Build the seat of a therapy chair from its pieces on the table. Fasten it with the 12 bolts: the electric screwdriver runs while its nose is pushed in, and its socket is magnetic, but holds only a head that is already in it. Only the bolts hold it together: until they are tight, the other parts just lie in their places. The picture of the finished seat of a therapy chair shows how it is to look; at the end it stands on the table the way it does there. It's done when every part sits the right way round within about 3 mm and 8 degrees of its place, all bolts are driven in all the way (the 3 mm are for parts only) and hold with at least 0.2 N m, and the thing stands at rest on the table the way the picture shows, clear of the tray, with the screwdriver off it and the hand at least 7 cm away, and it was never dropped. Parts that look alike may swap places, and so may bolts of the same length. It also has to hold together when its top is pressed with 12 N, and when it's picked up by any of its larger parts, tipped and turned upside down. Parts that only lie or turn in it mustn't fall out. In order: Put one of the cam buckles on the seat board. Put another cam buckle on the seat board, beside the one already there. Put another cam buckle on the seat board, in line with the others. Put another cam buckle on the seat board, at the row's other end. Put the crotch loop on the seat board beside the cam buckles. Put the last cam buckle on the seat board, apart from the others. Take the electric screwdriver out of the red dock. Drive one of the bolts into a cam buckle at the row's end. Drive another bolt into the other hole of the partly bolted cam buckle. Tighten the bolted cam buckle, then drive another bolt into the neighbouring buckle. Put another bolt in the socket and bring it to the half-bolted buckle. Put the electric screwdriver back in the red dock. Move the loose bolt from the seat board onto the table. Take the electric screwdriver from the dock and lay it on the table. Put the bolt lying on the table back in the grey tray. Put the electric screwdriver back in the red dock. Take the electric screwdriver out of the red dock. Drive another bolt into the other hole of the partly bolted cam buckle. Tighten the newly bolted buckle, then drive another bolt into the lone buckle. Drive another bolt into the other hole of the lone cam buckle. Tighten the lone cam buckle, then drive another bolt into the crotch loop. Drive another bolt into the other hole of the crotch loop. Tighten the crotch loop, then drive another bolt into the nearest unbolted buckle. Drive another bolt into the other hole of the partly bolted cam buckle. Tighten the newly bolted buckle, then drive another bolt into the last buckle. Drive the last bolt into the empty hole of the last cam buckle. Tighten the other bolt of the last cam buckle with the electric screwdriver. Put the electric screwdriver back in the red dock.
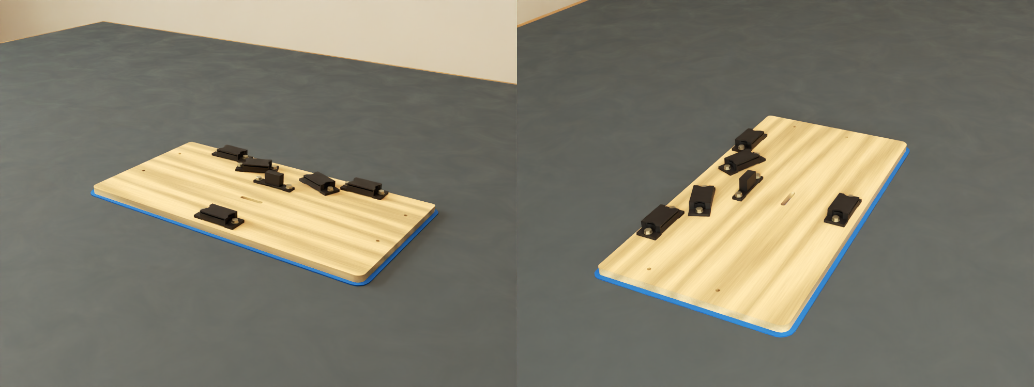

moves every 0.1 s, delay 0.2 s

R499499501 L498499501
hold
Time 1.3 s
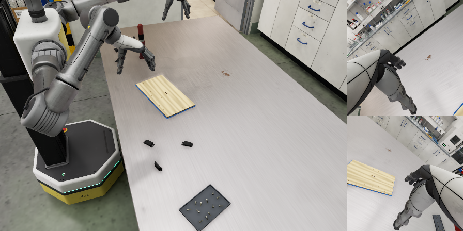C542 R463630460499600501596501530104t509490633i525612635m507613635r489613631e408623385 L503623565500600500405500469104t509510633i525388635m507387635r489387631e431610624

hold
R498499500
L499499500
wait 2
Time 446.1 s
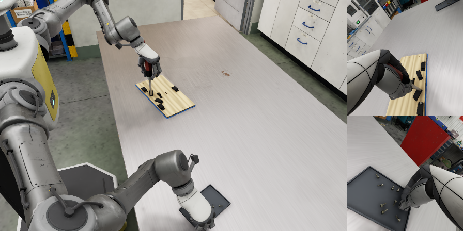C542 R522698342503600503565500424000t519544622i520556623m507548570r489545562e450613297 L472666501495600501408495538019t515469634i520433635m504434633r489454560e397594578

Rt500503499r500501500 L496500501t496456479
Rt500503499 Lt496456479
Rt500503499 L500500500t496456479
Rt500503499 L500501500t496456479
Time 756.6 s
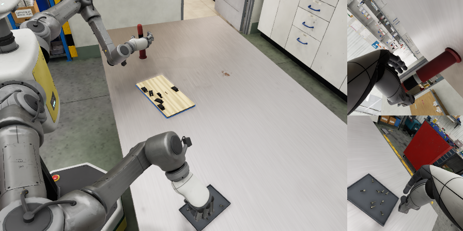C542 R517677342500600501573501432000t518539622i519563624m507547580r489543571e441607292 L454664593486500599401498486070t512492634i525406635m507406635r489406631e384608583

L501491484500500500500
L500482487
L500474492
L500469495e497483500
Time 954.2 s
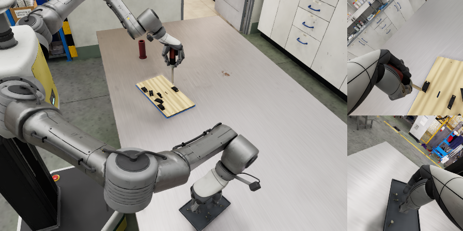C542 R526692350502600497407501464000t518539622i519563624m507547580r489543571e477611324 L499661519496600500400496495019t515469633i527437635m508433634r489454560e407583571

Lt493473490
Lt493473490
Lt493473490
Lt493473490
Lt494473490
Lt494473490
Lt494473490
Lt494473490
Lt494473490
Lt494473490
Lt494473490
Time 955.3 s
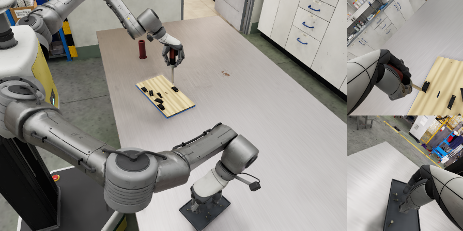C542 R526692350502600497407501464000t518539622i519563624m507547580r489543571e477611324 L499661519496600500400496495019t515469633i527437635m508433634r489454560e407583571

Lt494473490
Lt494473490
Lt494473490
R499500498 L499500500t494473490
R501503493 L498504499t494473490
R502506489 L498507498t494473490
R502509489 L498508498t494473490
R501509492 L498506498t494473490
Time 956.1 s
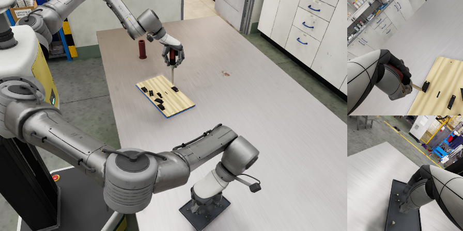C542 R527693348502600497407501464000t518539622i519563624m507547580r489543571e477612323 L499662519497600500400497495019t515469633i527437635m508433634r489454560e408584571

R500507496 L498503499t494473490
R499504499 L499501500t495473490
L502500501t495473490
L502500500t495473490
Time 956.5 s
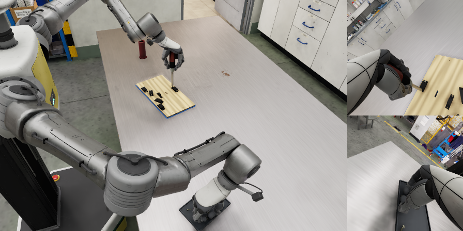C542 R528697345502600497407501464000t518539622i519563624m507547580r489543571e477614323 L499665518497600500400497495019t515469633i527437635m508433634r489454560e409586571

L498500499t495473490
L496499499t495473490
Ri500499500 L500499499t495473490
L502498500t495473490
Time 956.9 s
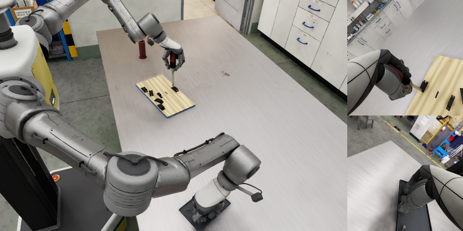C542 R528697345502600497407501464000t518539622i519563624m507547580r489543571e477614323 L499665518496600500400496495018t515469633i527437635m508433634r489454560e409586571

L498498501t495472490
L496498502t495472490
Ri499500500 L500499502t495473490
Lt495473490
